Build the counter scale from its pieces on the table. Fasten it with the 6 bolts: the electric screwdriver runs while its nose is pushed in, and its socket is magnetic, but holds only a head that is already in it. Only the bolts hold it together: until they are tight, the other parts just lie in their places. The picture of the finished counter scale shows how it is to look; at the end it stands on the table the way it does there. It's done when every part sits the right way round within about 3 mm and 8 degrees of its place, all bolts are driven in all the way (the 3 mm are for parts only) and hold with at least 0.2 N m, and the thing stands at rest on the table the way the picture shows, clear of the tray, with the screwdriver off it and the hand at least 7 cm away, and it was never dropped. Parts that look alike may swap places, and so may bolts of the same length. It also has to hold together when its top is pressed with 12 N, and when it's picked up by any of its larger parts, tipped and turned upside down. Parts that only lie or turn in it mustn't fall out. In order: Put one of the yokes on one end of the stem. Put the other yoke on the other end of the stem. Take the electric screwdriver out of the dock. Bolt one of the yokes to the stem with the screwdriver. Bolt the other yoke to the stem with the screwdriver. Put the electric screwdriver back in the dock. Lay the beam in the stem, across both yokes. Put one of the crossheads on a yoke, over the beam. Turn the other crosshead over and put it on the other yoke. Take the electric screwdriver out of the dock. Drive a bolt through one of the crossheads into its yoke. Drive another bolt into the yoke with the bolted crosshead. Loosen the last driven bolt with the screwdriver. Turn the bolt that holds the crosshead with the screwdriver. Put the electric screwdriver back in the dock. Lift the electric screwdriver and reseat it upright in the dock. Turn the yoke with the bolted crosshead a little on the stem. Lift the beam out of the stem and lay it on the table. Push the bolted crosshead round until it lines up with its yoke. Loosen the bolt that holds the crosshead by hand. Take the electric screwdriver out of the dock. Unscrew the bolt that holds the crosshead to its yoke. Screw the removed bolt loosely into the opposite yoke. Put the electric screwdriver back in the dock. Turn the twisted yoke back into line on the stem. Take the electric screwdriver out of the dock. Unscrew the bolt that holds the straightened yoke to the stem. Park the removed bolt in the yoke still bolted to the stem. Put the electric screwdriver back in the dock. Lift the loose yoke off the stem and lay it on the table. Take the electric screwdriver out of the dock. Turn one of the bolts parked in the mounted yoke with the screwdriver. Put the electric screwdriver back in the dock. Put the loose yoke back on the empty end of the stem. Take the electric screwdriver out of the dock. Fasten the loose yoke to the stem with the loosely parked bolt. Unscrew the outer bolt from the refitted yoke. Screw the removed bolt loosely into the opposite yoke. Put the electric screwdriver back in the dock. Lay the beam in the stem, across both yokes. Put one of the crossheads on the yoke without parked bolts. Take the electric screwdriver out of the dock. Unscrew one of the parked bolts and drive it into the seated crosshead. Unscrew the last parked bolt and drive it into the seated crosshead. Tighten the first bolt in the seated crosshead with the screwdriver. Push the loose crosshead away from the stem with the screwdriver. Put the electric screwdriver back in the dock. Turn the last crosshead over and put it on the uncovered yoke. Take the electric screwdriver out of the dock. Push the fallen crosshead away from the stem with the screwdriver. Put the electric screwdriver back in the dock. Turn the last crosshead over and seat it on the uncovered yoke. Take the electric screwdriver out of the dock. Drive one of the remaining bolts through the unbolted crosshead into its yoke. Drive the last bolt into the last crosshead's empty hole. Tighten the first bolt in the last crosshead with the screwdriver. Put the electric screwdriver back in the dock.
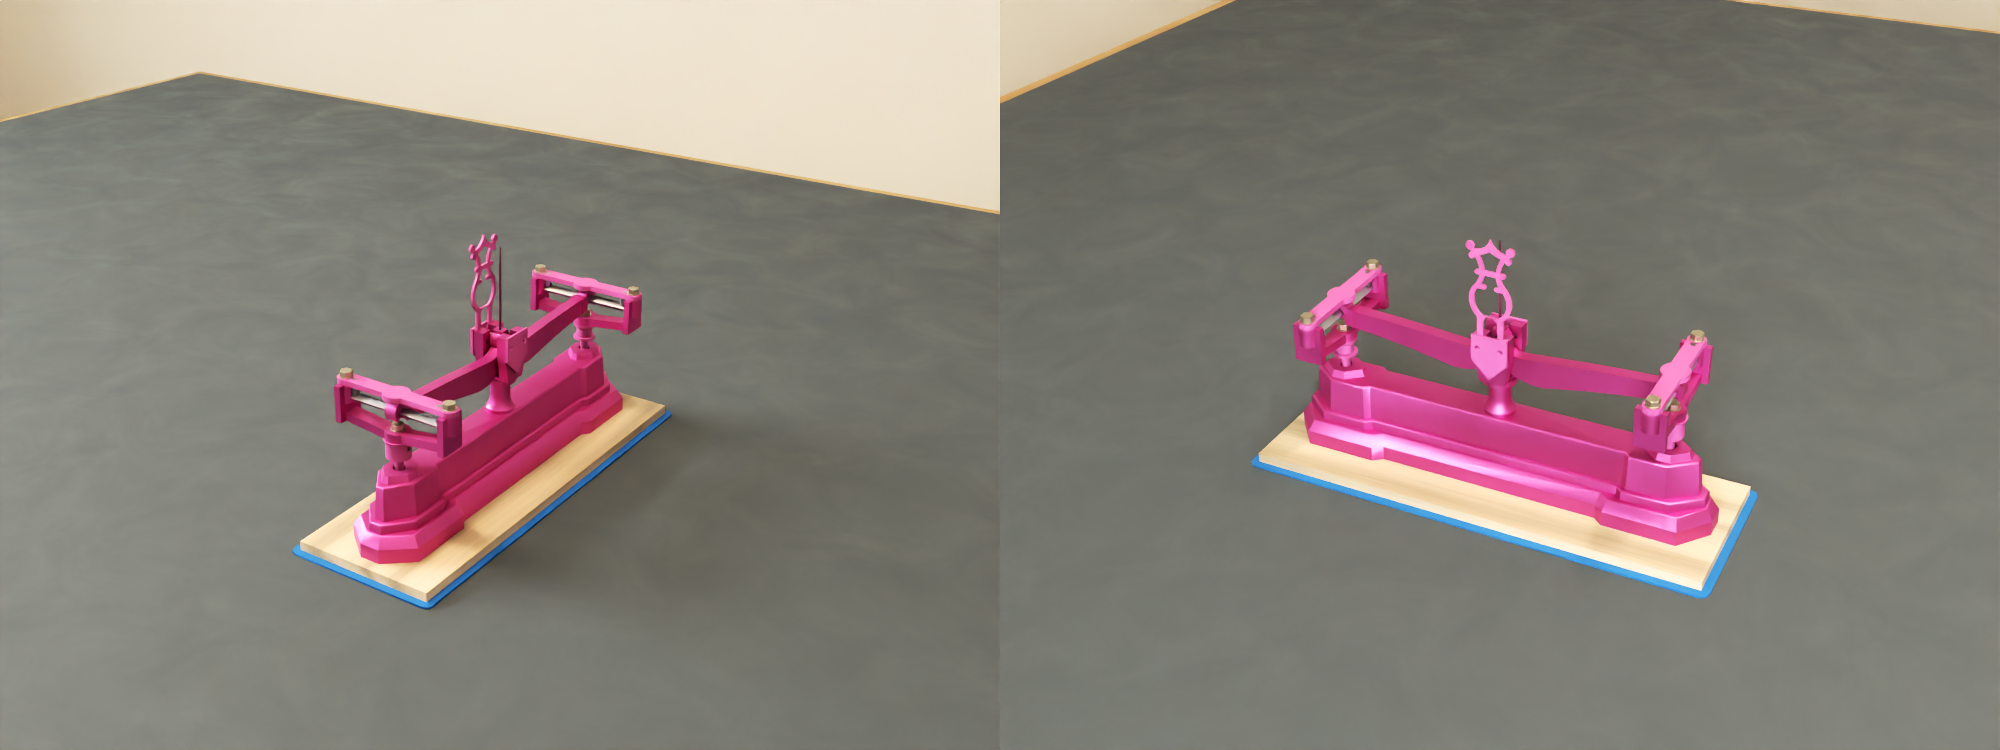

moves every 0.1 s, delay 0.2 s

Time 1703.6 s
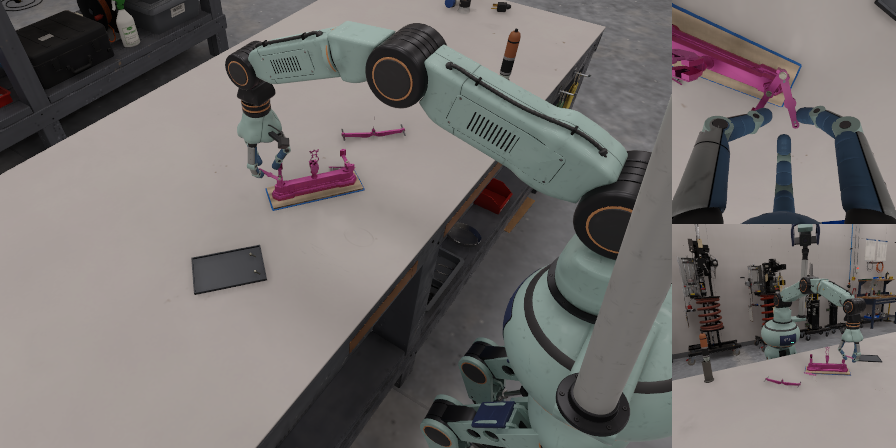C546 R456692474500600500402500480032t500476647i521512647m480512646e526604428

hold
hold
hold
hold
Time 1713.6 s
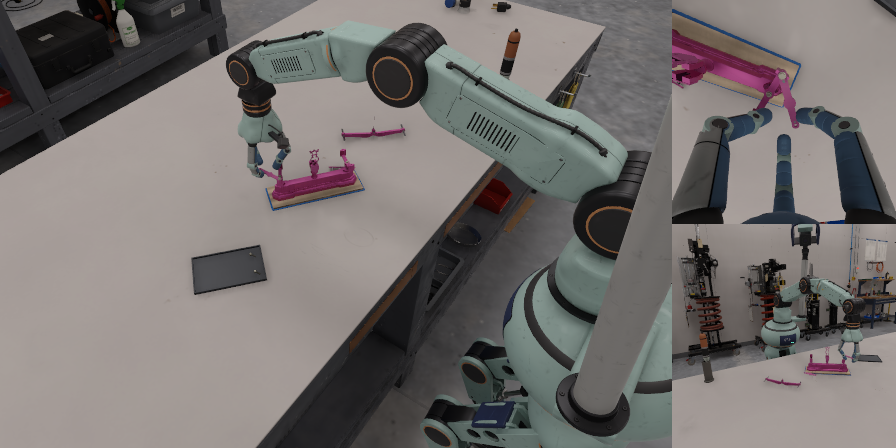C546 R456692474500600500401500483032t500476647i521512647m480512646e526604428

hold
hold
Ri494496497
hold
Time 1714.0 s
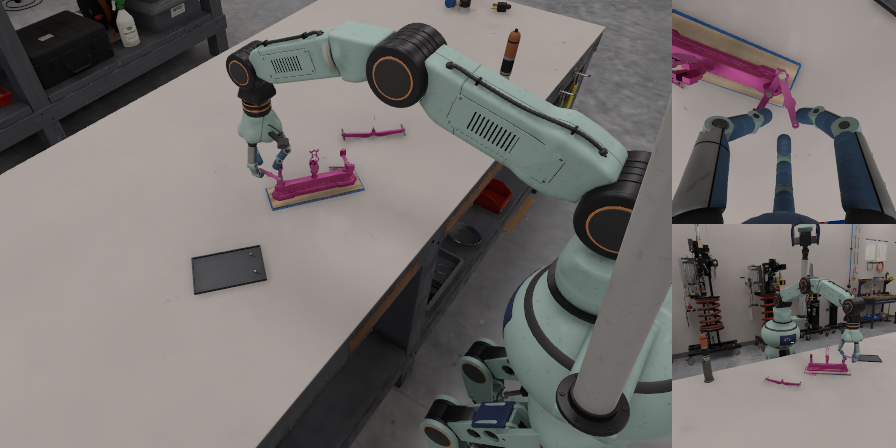C546 R456692474500600500401500483032t500476647i521512647m480512646e526604428

hold
hold
hold
hold
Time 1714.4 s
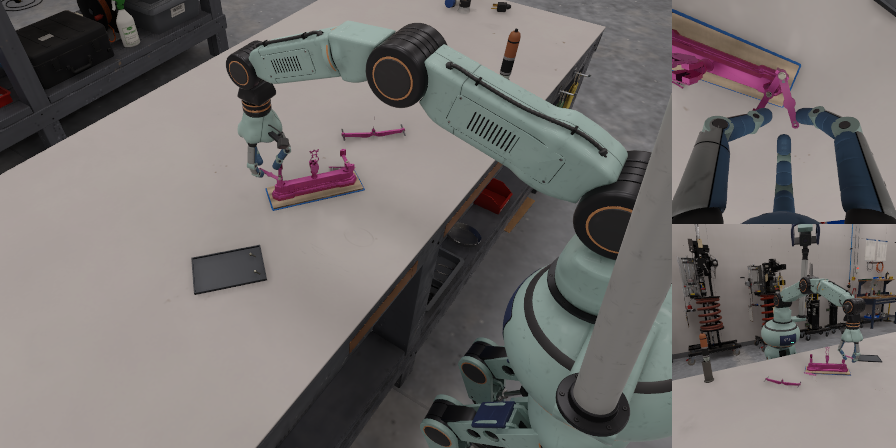C546 R456692474500600500401500483032t500476647i520512646m480512646e526604428

hold
Ri495496498
hold
hold
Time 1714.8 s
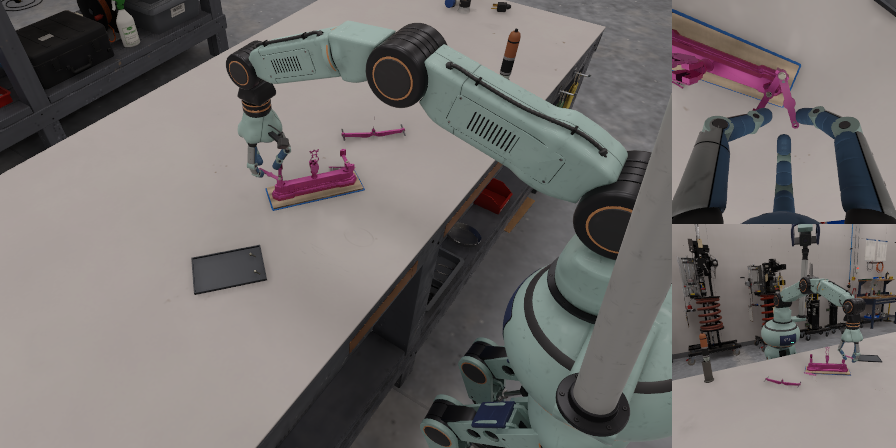C546 R456692474500600500401500483031t500476647i520512646m480512646e526604428

hold
hold
hold
hold
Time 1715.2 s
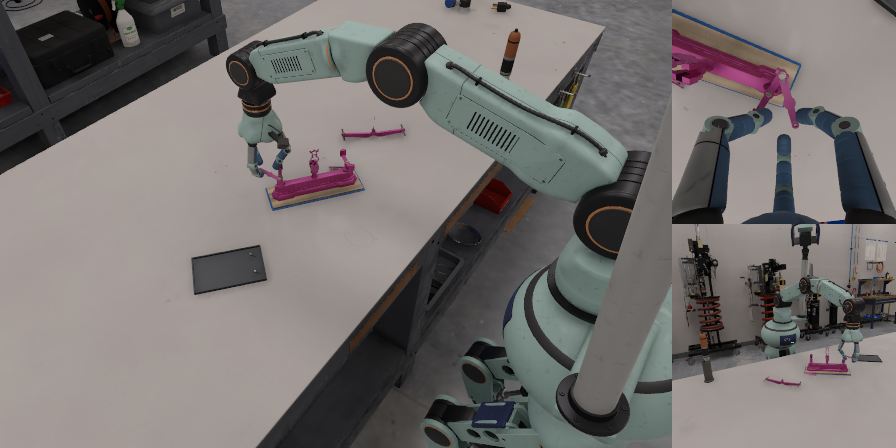C546 R456692474500600500401500483032t500476647i520512647m480512646e526604428

hold
hold
hold
Ri496496498
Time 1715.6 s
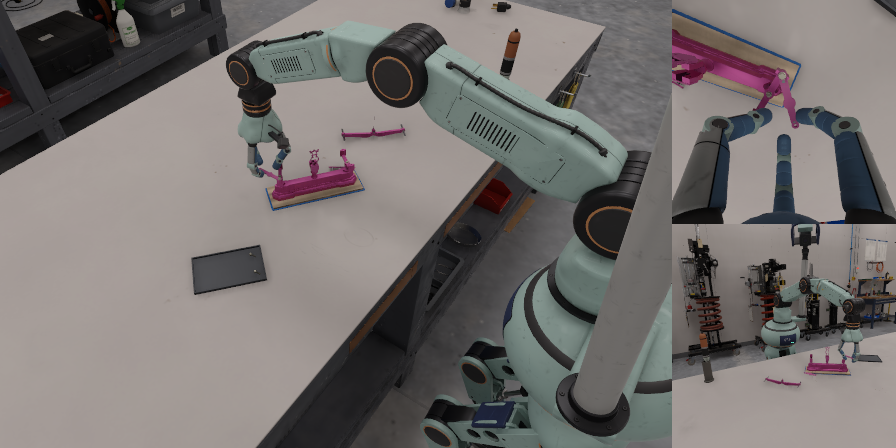C546 R456692474500600500401500483032t500476647i520512647m480512646e526604428

hold
hold
hold
hold
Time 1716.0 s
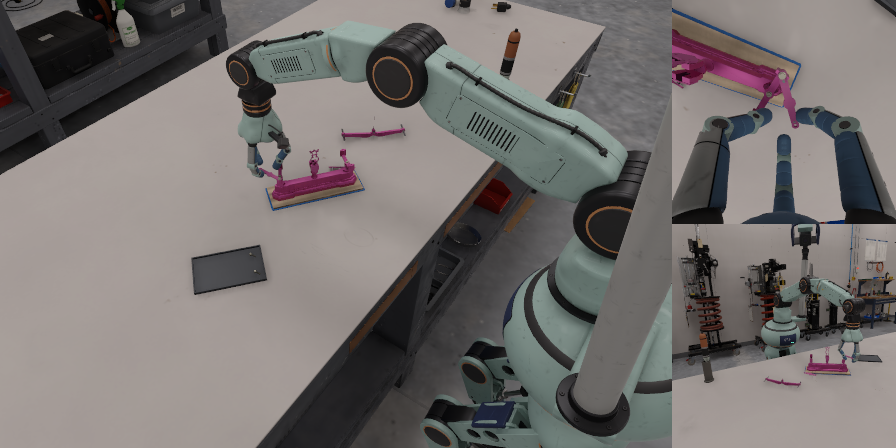C546 R456692474500600500401500483032t500476647i521512647m480512646e526604428

hold
hold
hold
hold
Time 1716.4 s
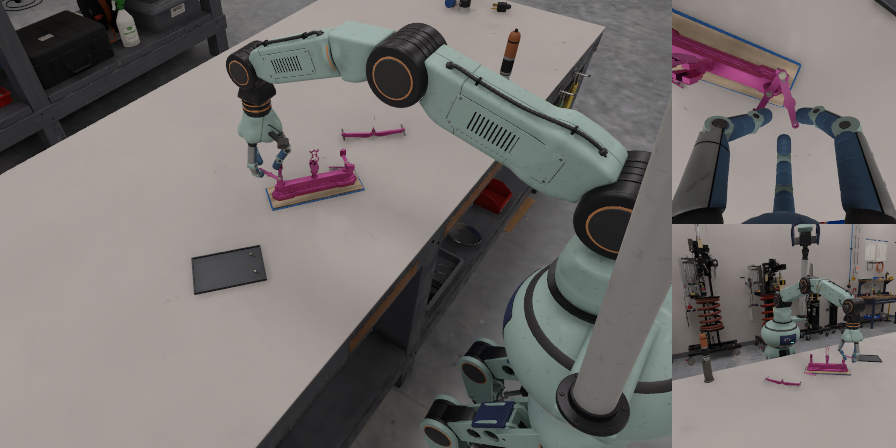C546 R456692474500600500401500483032t500476647i521512647m480512646e526604428

hold
hold
hold
hold
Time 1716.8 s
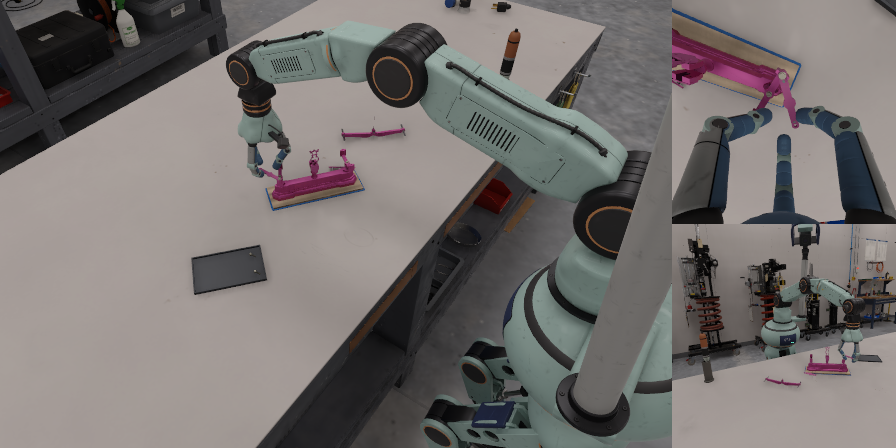C546 R456692474500600500401500483032t500476647i521512647m480512646e526604428

hold
hold
Ri496497498
hold
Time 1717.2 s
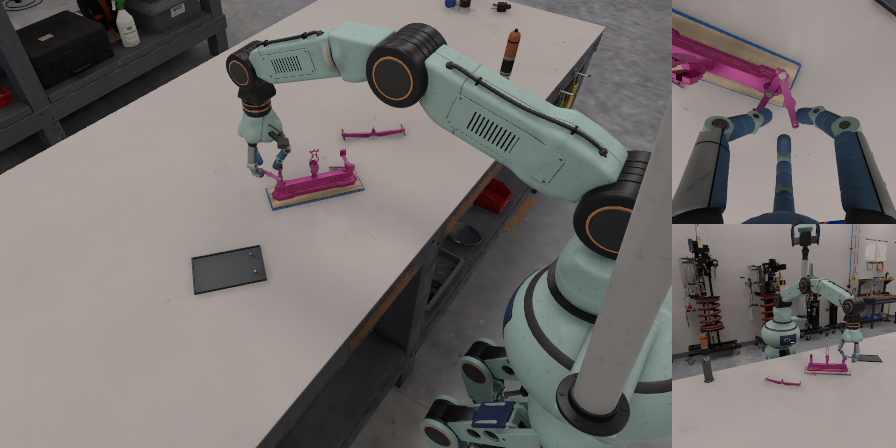C546 R456692474500600500401500483032t500476647i521512647m480512646e526604428

hold
hold
hold
Ri495497498
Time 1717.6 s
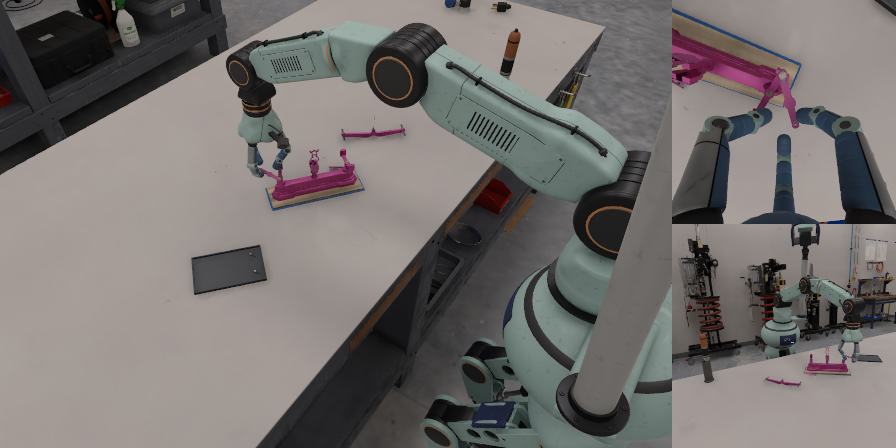C546 R456692474500600500401500483032t500476647i521512646m480512646e526604428

hold
hold
Ri496497499
hold
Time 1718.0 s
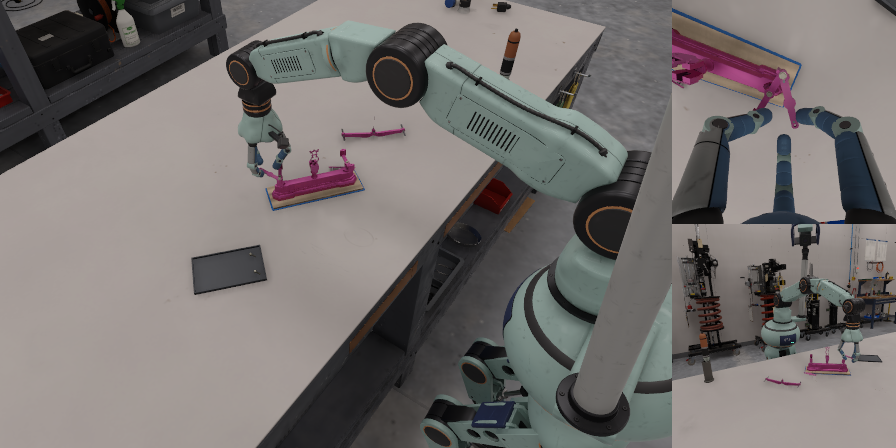C546 R456692474500600500401500483032t500476647i520512646m480512646e526604429

hold
hold
hold
hold
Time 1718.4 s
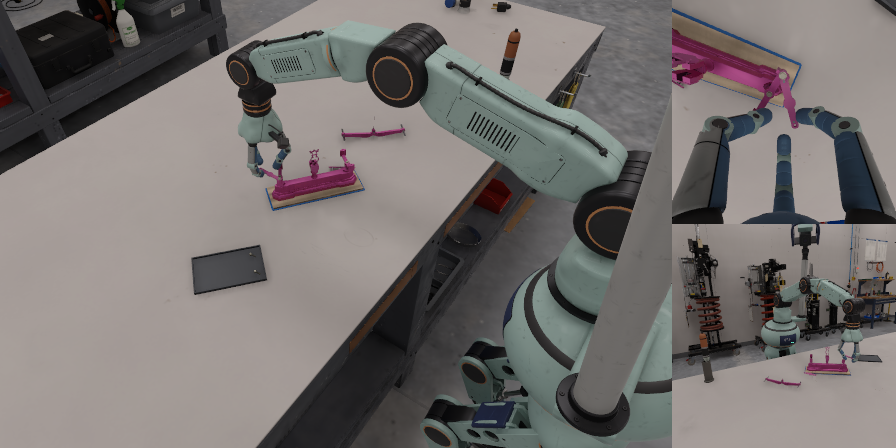C546 R456692474500600500401500483032t500476647i520512647m480512646e526604428

hold
hold
hold
Ri497497498
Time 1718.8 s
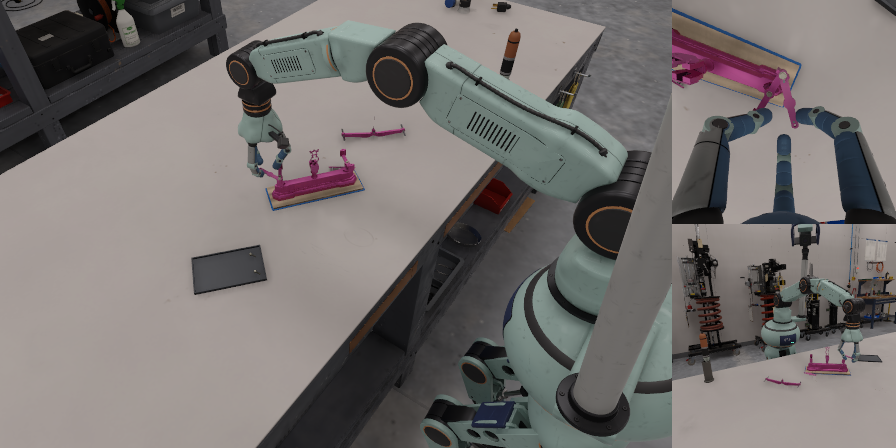C546 R456692474500600500401500483032t500476647i520512647m480512646e526604428

hold
hold
Ri497497499
hold
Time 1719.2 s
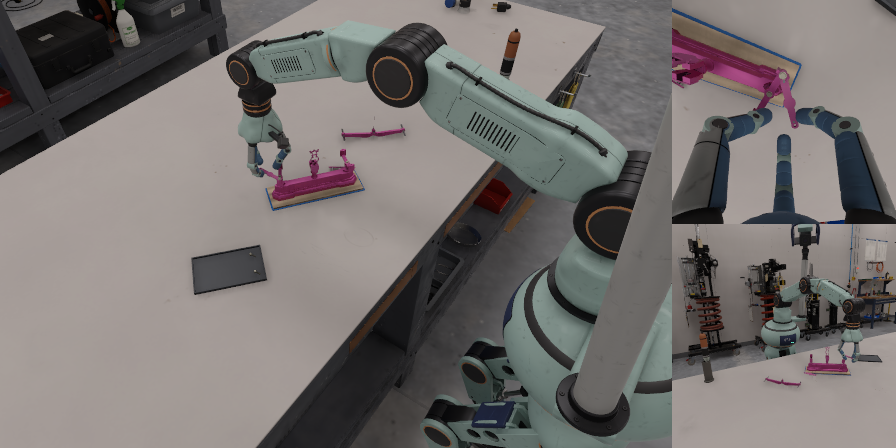C546 R456692474500600500401500483032t500476647i521512646m480512646e526604429

hold
hold
hold
hold
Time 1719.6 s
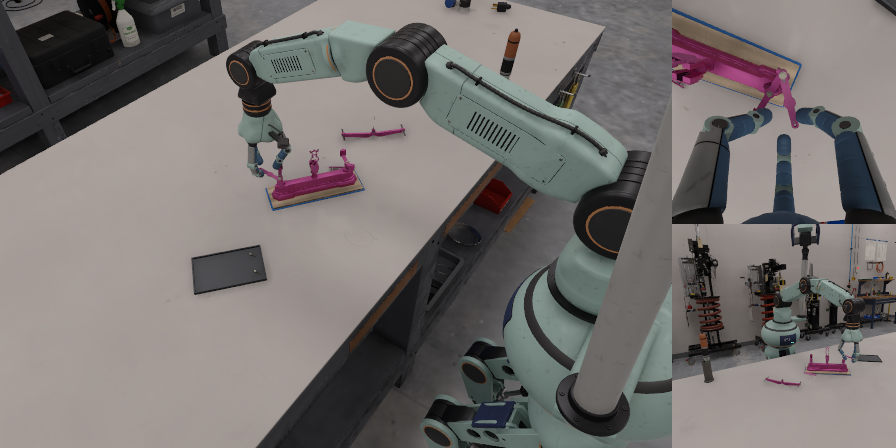C546 R456692474500600500401500483032t500476647i521512646m480512646e526604429

hold
hold
hold
hold
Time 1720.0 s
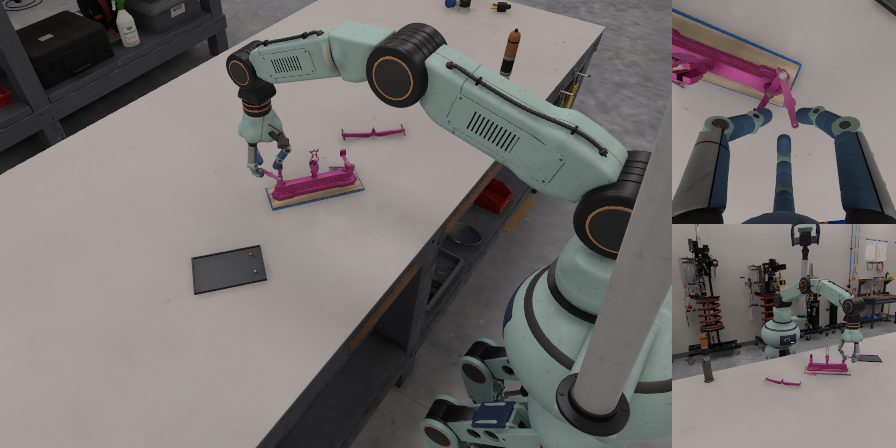C546 R456692474500600500401500483032t500476647i521512646m480512646e526604429

hold
hold
hold
hold
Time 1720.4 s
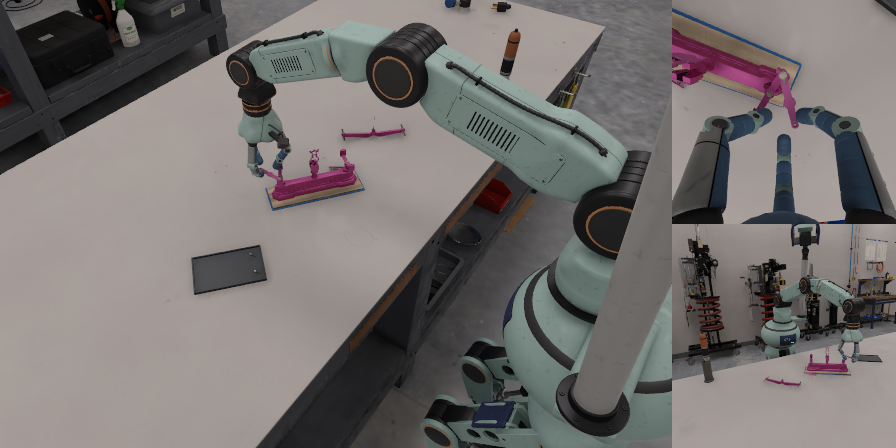C546 R456692474500600500401500483032t500476647i521512646m480512646e526604429

hold
hold
hold
hold
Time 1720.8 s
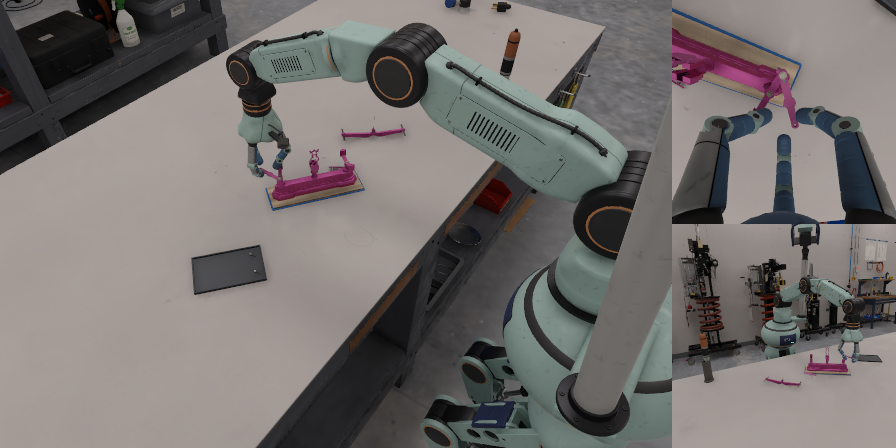C546 R456692474500600500401500483032t500476647i521512646m480512646e526604429

hold
hold
Ri497498499
hold
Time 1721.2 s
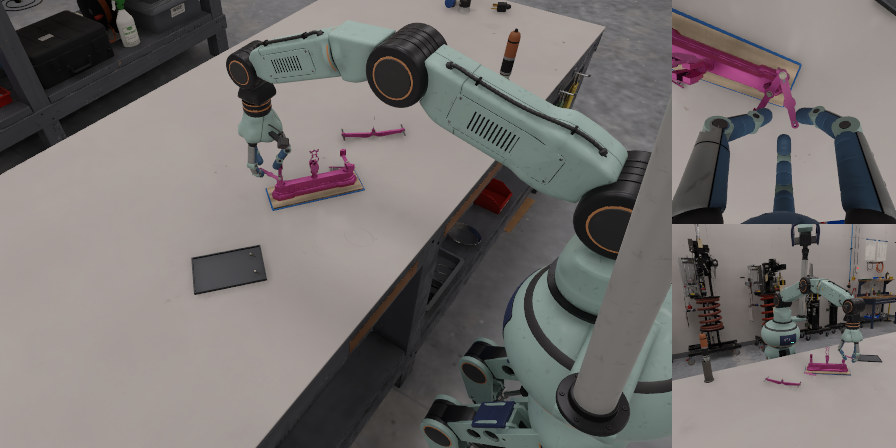C546 R456692474500600500401500483032t500476647i521512646m480512646e526604429

hold
hold
hold
hold
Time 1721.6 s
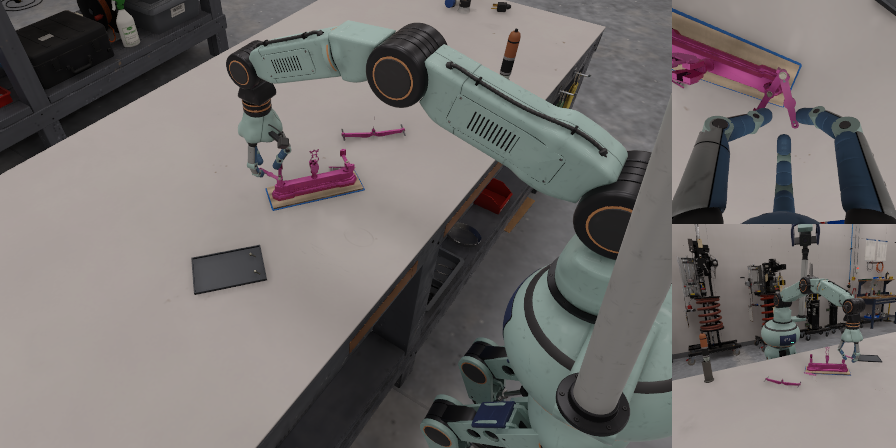C546 R456692474500600500401500483032t500476647i521512647m480512646e526604429

hold
hold
hold
hold
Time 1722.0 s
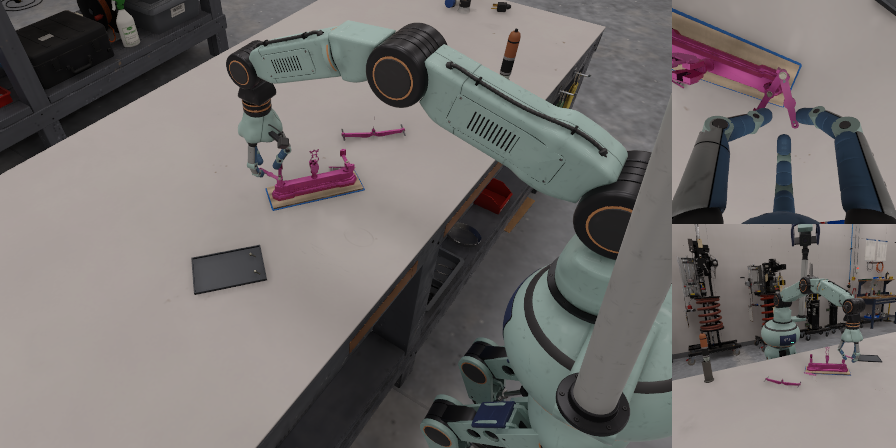C546 R456692474500600500401500483032t500476647i521512647m480512646e526604429

hold
hold
hold
hold
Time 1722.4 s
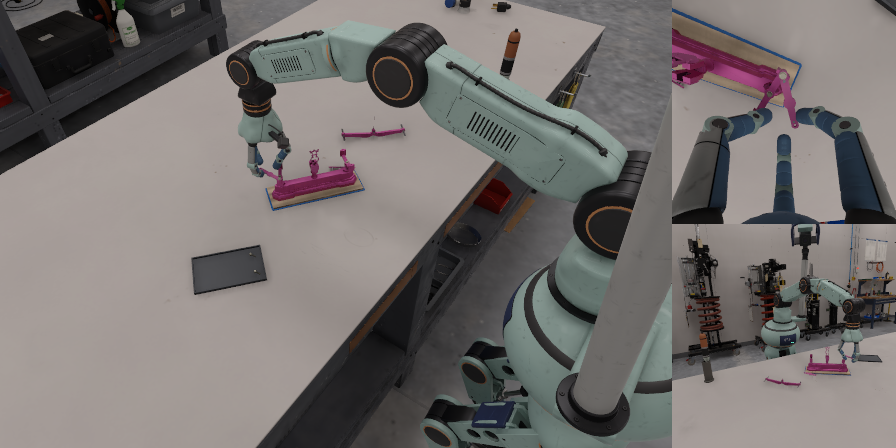C546 R456692474500600500401500483032t500476647i521512647m480512646e526604429

hold
Ri498497499
hold
hold
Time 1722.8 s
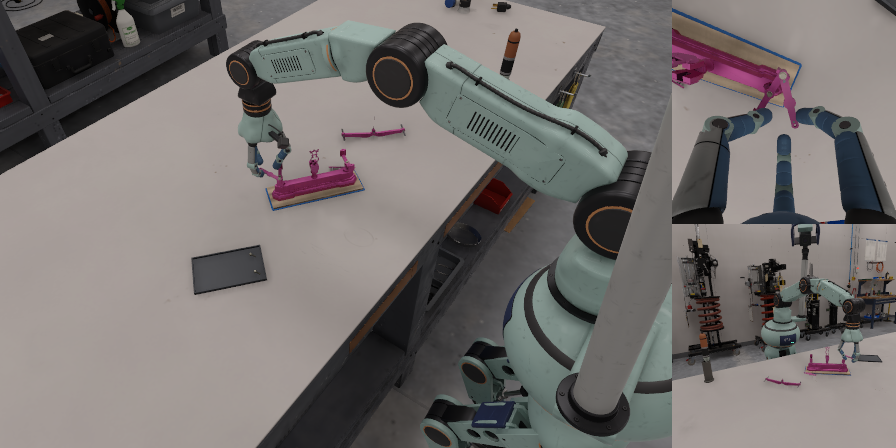C546 R456692474500600500401500483032t500476647i521512647m480512646e526604429

hold
hold
hold
hold
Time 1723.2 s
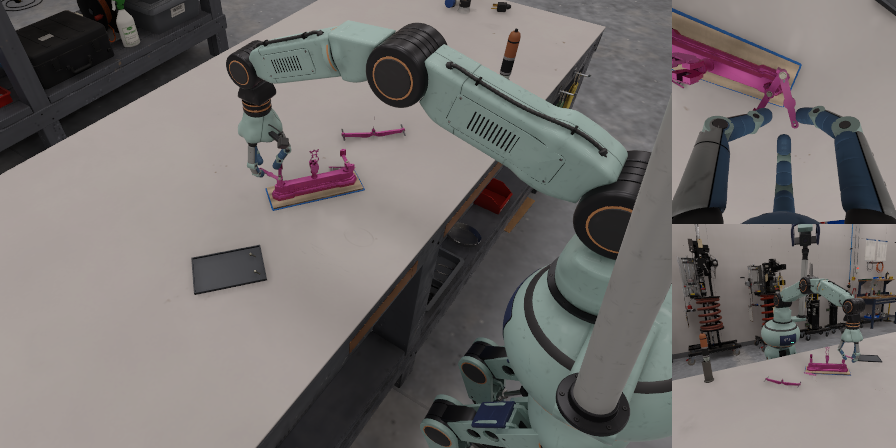C546 R456692474500600500401500483032t500476647i521512647m480512646e526604429

Ri497498499
hold
hold
hold
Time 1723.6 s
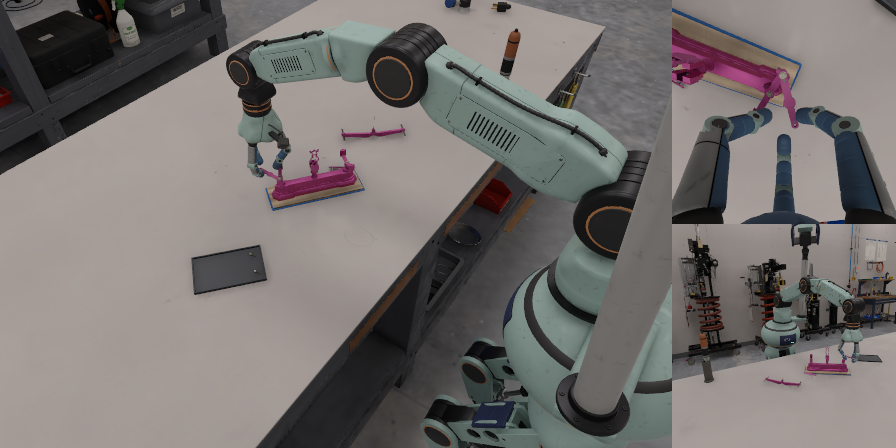C546 R456692474500600500401500483032t500476647i521512647m480512646e526604429

hold
hold
R501500501500501500500
R501500501500502500500
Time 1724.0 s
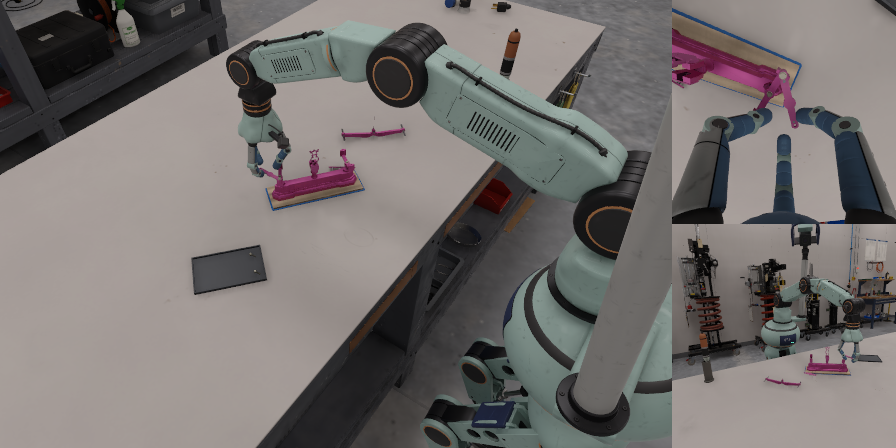C546 R456692474500600500401500483032t500476647i521512647m480512646e526604429

R501500501
hold
R501500501500501500500
hold
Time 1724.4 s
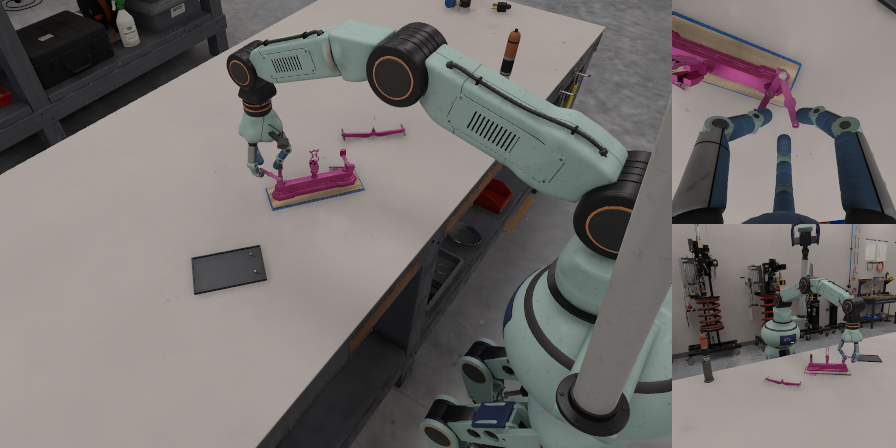C546 R456692474500600500401500485032t500476647i521512647m480512646e526604429

hold
Ri497497499
hold
hold
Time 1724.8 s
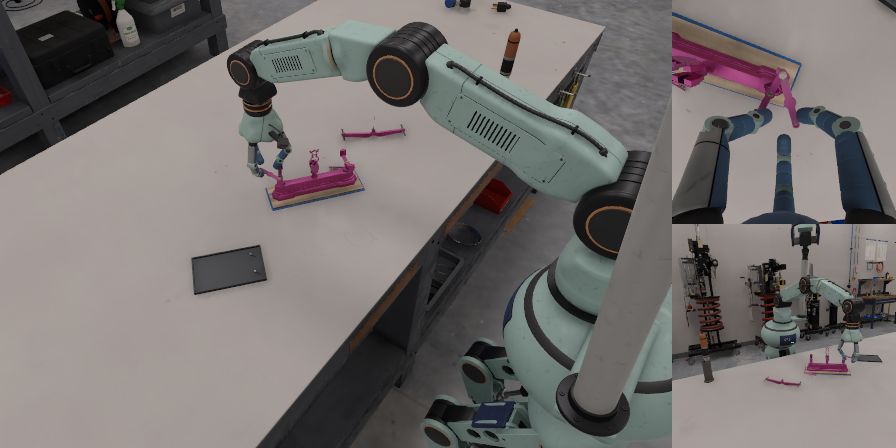C546 R456692474500600500401500486032t500476647i521512647m480512646e526604429

hold
Ri496497499
hold
hold
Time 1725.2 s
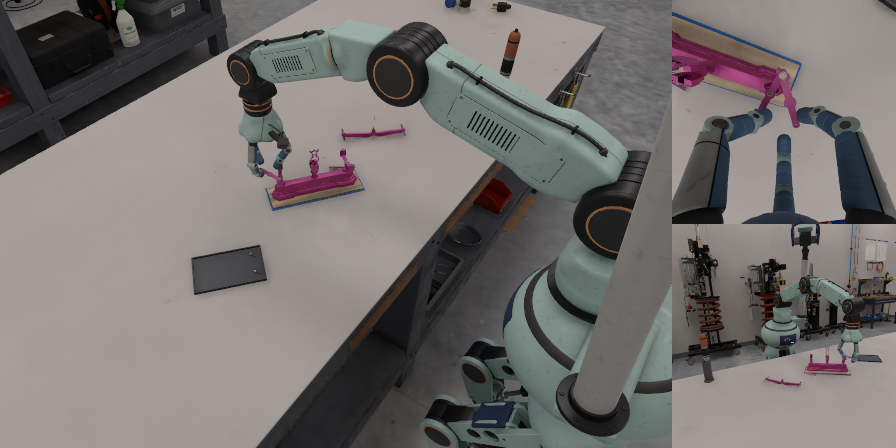C546 R456692475500600500401500486032t500476647i521513647m480512646e526604429

Ri496496498
hold
hold
hold
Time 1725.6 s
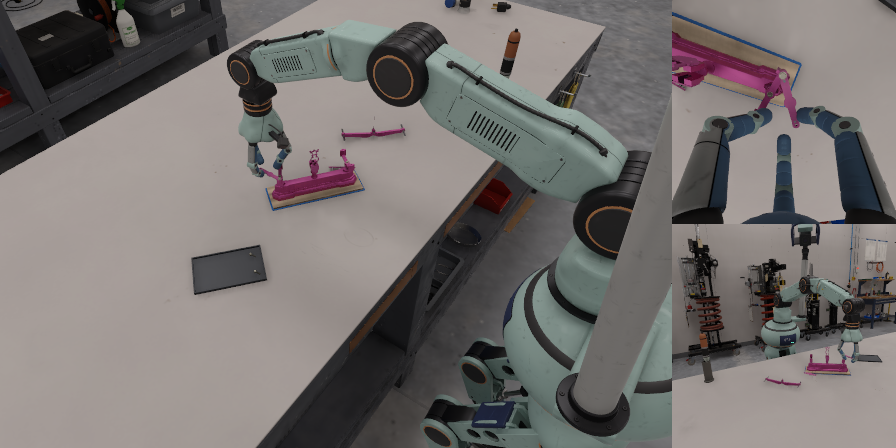C546 R456692474500600500401500486032t500476647i521512647m480512646e526604429

hold
Ri496496498
hold
hold
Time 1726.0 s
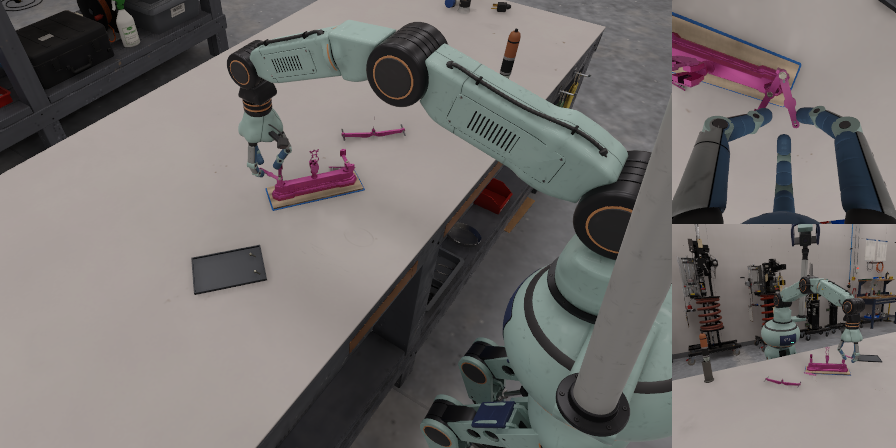C546 R456692474500600500401500486032t500476647i521512647m480512646e526604429

hold
hold
Ri495496498
hold
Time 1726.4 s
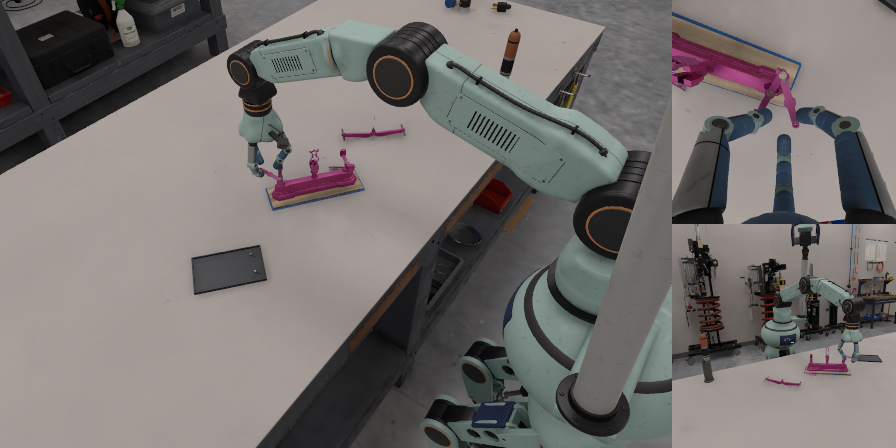C546 R456692474500600500401500486032t500476647i521512647m480512646e526604429

hold
hold
hold
hold
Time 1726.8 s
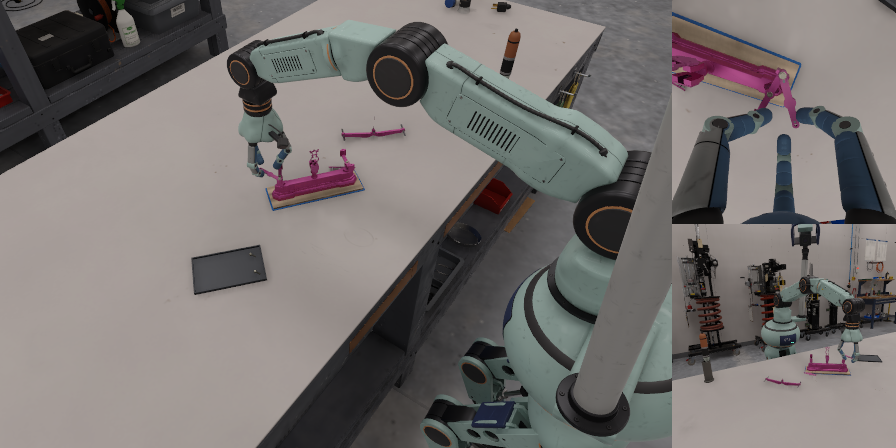C546 R456692474500600500401500486032t500476647i521512647m480512646e526604429

hold
hold
hold
Ri495496497
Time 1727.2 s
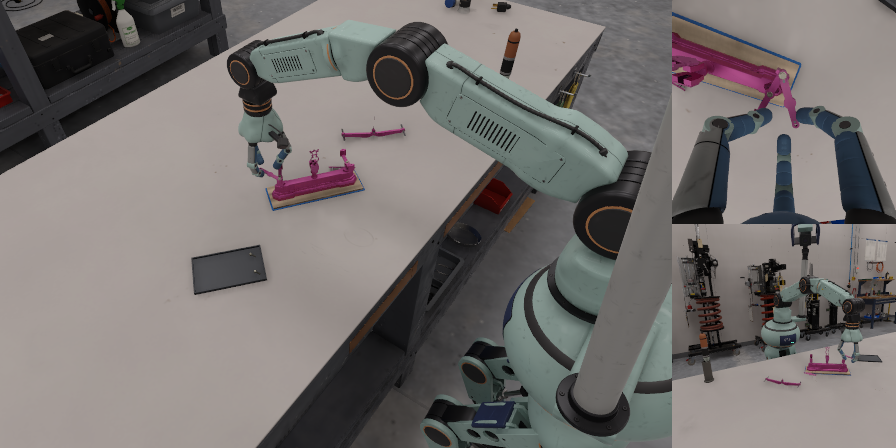C546 R456692474500600500401500486032t500476647i521512647m480512646e526604429

hold
hold
hold
Ri495496498
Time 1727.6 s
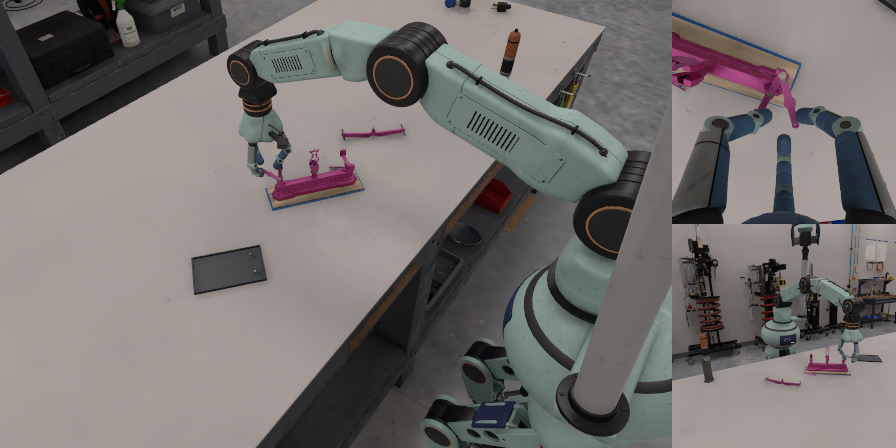C546 R456692474500600500401500486032t500476647i521512646m480512646e526604429

hold
hold
hold
hold
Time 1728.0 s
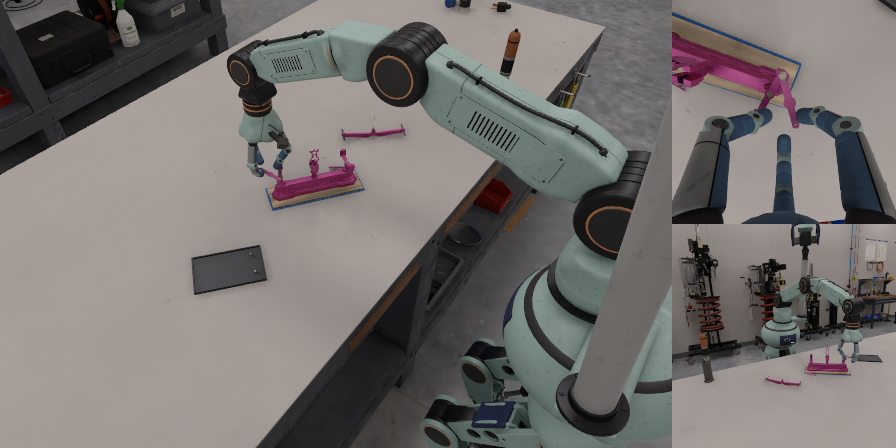C546 R456692474500600500401500486032t500476647i521512646m480512646e526604429

hold
Ri495496499
hold
hold
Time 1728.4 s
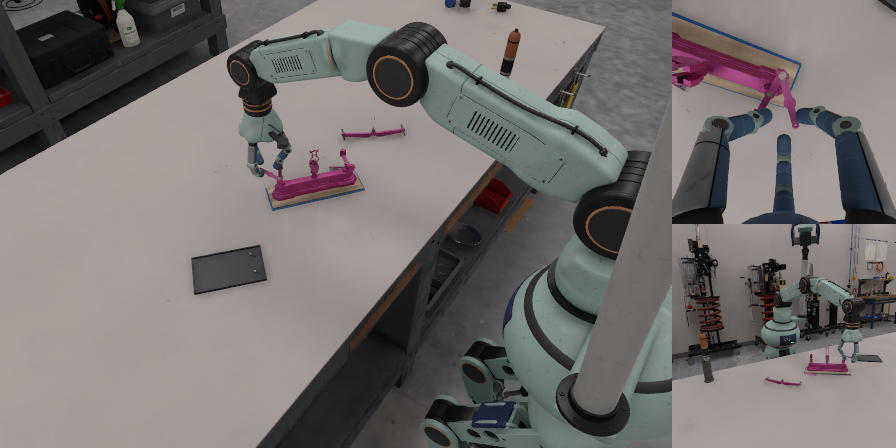C546 R456692474500600500401500486032t500476647i521512646m480512646e526604429

hold
hold
Ri495496498
hold
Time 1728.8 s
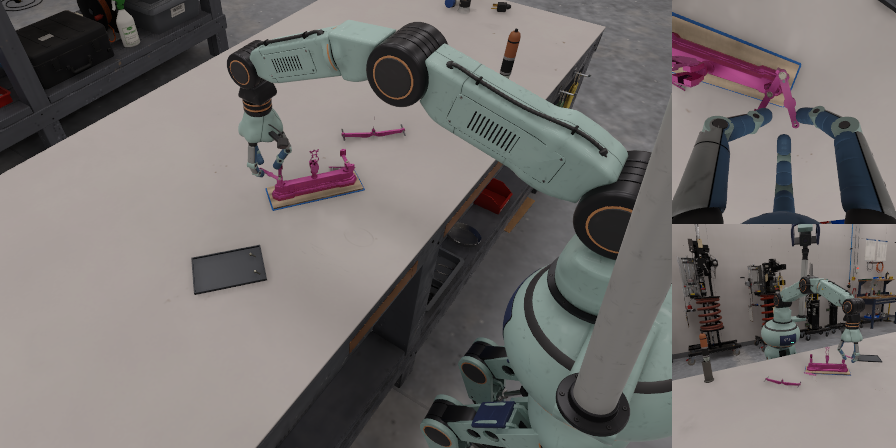C546 R456692474500600500401500486032t500476647i521512647m480512646e526604429

hold
hold
hold
hold
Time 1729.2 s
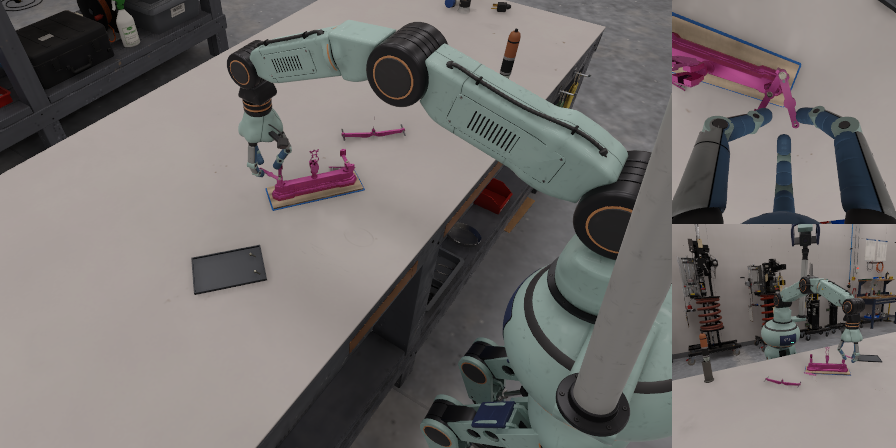C546 R456692474500600500401499486032t500476647i521512647m480512646e526604429

Ri495496497
hold
hold
hold
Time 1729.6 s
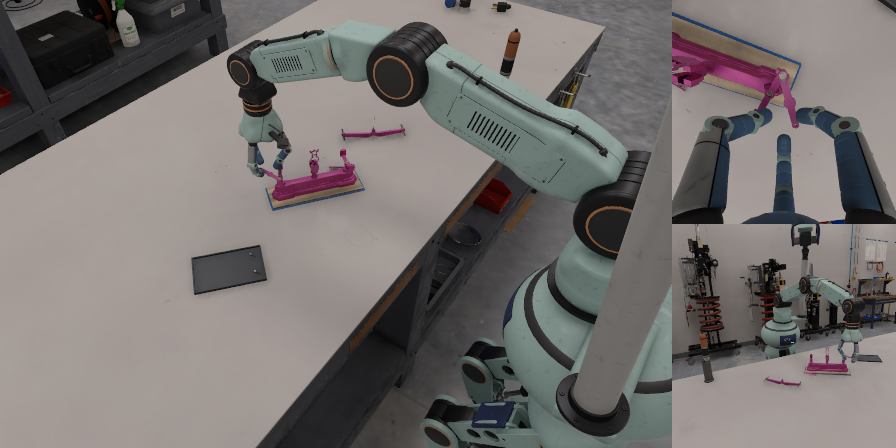C546 R456692474500600500401499486032t500476647i521512647m480512646e526604429

hold
hold
Ri495496498
hold
